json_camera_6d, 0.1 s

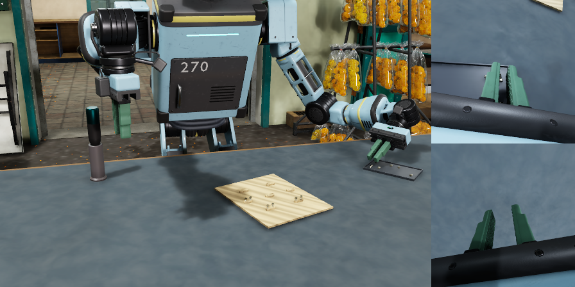R -193 -28 929, 0 95 31, 50 27 -83, 26. L 480 39 1357, -64 66 -39, -67 -24 70, 11. Base. Camera 513, 0 -95 -32
{"right": {"position": [-0.193, -0.028, 0.929], "rotation": [0.869, -0.155, 0.470, 0.495, 0.271, -0.826], "gripper": 0.026}, "left": {"position": [0.480, 0.039, 1.357], "rotation": [-0.365, -0.711, -0.601, -0.673, -0.244, 0.698], "gripper": 0.011}, "base": [0.000, 0.000, 0.000]}

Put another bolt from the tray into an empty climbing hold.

{"right": {"position": [-0.193, -0.028, 0.929], "rotation": [0.868, -0.154, 0.471, 0.496, 0.271, -0.825], "gripper": 0.026}, "left": {"position": [0.480, 0.046, 1.359], "rotation": [-0.369, -0.710, -0.599, -0.671, -0.242, 0.700], "gripper": 0.011}, "base": [0.000, 0.000, 0.000]}
